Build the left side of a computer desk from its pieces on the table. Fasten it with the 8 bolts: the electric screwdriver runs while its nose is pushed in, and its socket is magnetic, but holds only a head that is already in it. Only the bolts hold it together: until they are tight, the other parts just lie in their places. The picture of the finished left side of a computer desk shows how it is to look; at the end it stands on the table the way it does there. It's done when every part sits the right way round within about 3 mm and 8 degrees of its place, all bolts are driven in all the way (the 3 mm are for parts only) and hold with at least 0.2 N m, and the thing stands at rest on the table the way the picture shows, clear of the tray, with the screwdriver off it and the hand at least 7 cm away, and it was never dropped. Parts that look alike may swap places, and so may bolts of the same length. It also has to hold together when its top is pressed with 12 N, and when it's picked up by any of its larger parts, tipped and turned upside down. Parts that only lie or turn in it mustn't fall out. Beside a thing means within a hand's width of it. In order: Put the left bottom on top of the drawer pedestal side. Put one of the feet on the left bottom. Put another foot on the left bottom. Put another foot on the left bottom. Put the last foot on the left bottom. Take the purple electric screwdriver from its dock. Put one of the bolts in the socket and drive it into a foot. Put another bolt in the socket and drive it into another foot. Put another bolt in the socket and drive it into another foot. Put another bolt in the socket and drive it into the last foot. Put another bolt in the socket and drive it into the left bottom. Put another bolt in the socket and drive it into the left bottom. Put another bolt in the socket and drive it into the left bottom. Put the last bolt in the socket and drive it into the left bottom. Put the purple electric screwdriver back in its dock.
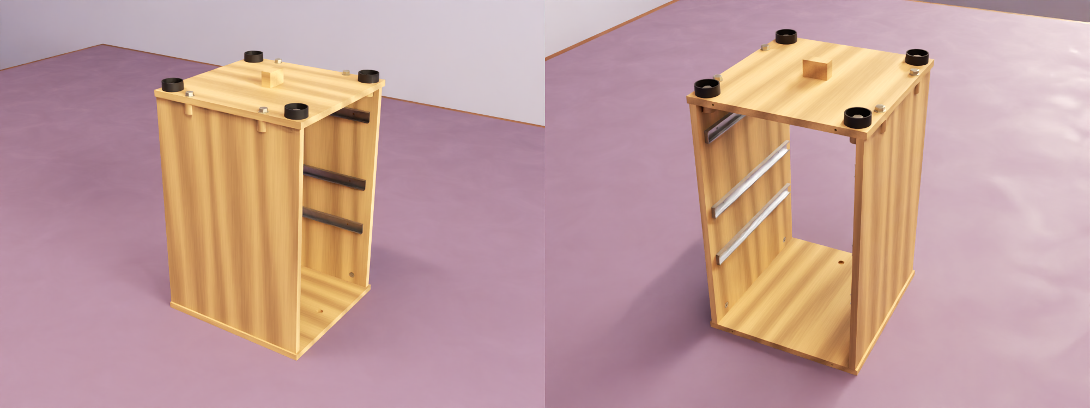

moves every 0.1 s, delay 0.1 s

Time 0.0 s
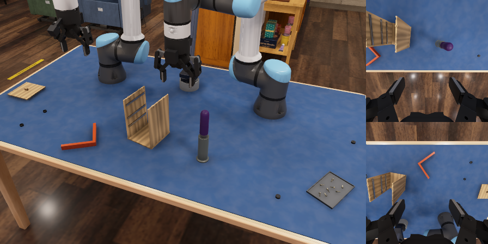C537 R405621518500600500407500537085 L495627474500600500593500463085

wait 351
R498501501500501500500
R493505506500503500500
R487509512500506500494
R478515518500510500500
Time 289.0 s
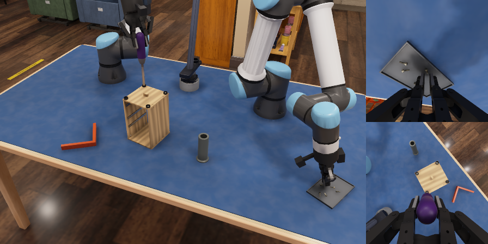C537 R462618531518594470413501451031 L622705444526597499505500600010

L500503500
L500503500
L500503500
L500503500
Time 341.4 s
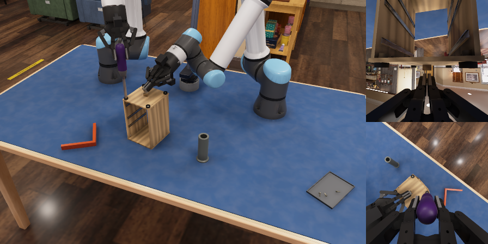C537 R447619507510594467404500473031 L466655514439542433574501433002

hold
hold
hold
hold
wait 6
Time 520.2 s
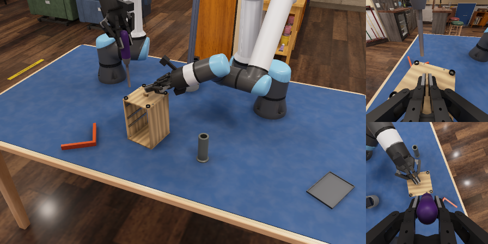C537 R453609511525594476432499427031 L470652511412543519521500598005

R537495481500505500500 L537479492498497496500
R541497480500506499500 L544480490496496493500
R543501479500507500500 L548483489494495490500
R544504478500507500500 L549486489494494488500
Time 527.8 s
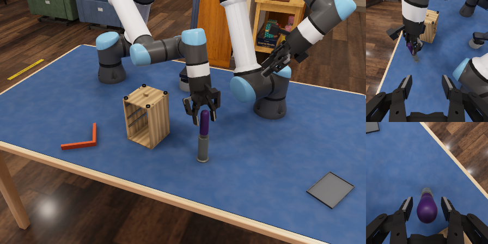C537 R519666478515594468411499455058 L567623490439578513521500598061

R498490504
R497480507
R495469510
R493460513
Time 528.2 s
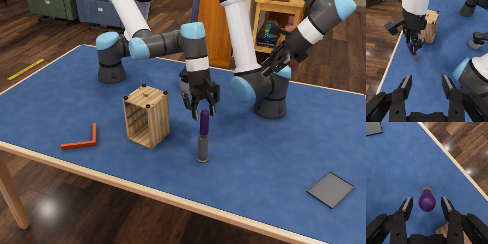C537 R518660480515594468411499455058 L567623490439578513521500598061

R493456512
R495460510
R497471507501500500500
R498481505
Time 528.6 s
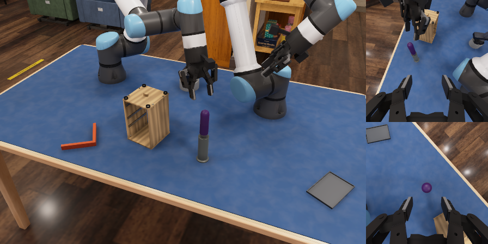C537 R516641485515593468411499455058 L567623490439578513521500598061

hold
R500498500
hold
hold
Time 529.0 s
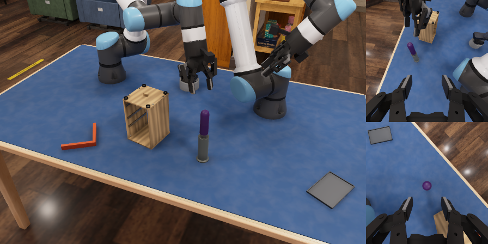C537 R515639485515594468411499455058 L567623490439578513521500598061

hold
hold
hold
hold
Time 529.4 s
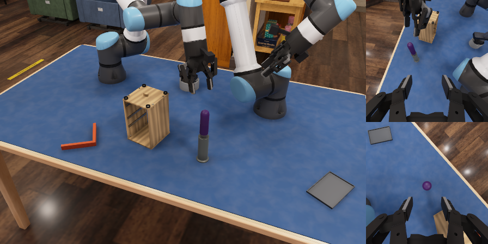C537 R515639485515594468411499455058 L567623490439578513521500598061

hold
hold
hold
hold
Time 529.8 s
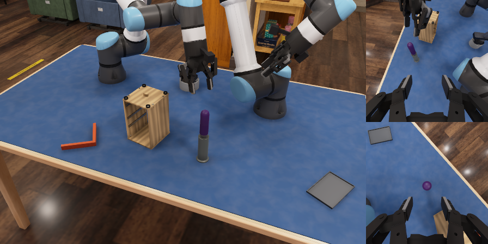C537 R515639485515594468411499455058 L567623490439578513521500598061

done
